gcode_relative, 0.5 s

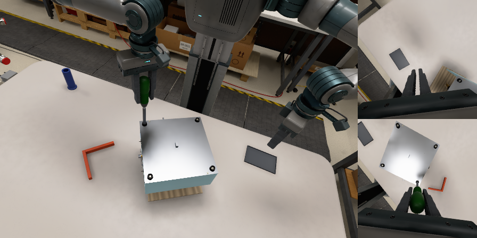R 522 -122 345, -1 0 -100, 74 -67 0, 35. L 467 328 278, 0 0 -100, 91 -41 0, 11. Base. Camera 932 75 805, -62 -11 -77, -32 94 13

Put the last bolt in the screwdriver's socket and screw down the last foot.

T1 G91 G1 X-0.8 Y0.0 Z-7.9 A0.0 B0.0 C0.0 S24.8
